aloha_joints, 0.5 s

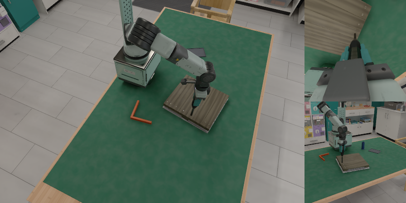R joints 60 50 57 110 -55 54 4, 424 -183 195, -3 -1 -100, 36 -93 0, 34. Camera 463 -848 1108, -23 51 -83, 91 41 0
[1.048, 0.876, 0.998, 1.923, -0.954, 0.945, 0.076, 0.36]

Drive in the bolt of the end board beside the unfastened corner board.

[1.053, 0.867, 1.005, 1.921, -0.943, 0.951, 0.069, 0.26]
